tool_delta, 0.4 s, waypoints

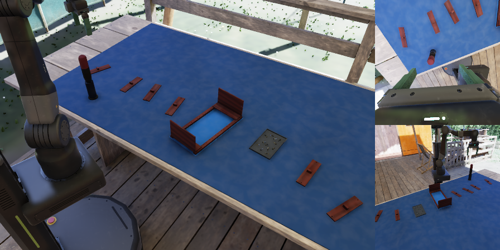R -443 584 1227, 1 100 -1, 61 -1 -79, 110. Base. Camera 958, -1 68 73, 100 2 0

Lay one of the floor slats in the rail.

R505503565500500503500 B500500500
